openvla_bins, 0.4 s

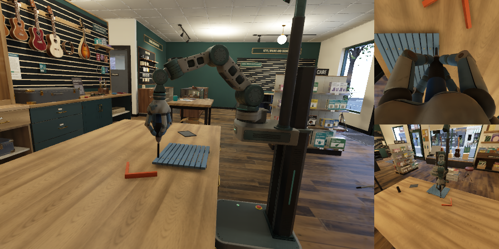R -138 38 953, -5 98 21, -57 -20 80, 24, tips 0 -23 155, 22 0 156, 0 21 155, -22 0 156. Base. Camera 398, 4 -98 -21

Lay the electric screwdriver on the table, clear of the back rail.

129 119 127 128 128 128 15 128 128 128 128 128 128 128 128 128 128 128 128 128 128 128
